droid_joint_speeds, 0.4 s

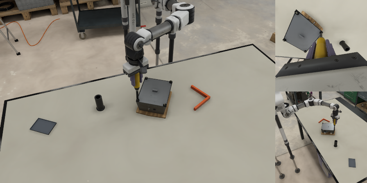R joints -3 100 91 69 80 93 94, 777 -327 226, 0 0 -100, 34 -94 0, 30. Torso joints 639. Base. Camera 1526 -526 954, -67 18 -72, 30 95 -4

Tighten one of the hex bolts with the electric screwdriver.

[0.00, 0.00, 0.00, 0.00, 0.00, 0.00, 0.00, 0.82, 0.000, 0.000, 0.000, 0.000]
